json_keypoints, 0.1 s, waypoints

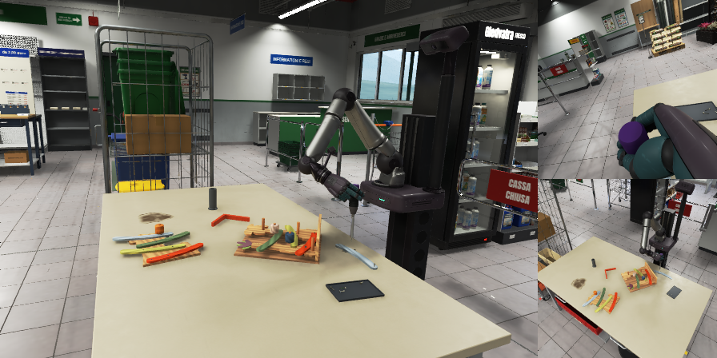R 354 191 213, -79 27 -56, 28 96 7, 0, tips 16 42 122, 23 55 124, 6 57 124, -10 43 56, -22 42 51. Base. Camera 1208 1304 573, -39 -90 -22, -92 39 3
{"arm": {"points": [448.7, 159.0, 280.1, 351.5, 181.7, 212.7, 357.1, 200.9, 214.1], "thumb": [16.2, 42.3, 122.4], "index": [22.8, 54.7, 123.8], "middle": [5.9, 56.7, 124.0], "ring": [-10.0, 43.1, 55.6], "little": [-21.7, 41.8, 50.8]}, "base": [0.0, 0.0, 0.000]}

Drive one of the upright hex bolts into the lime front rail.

{"arm": {"points": [448.7, 158.4, 280.4, 351.8, 181.1, 212.6, 357.5, 200.2, 213.9], "thumb": [14.6, 48.7, 120.2], "index": [22.4, 51.4, 123.4], "middle": [6.0, 53.7, 122.8], "ring": [-10.5, 42.3, 56.1], "little": [-21.3, 41.8, 50.9]}, "base": [0.0, -0.4, 0.001]}
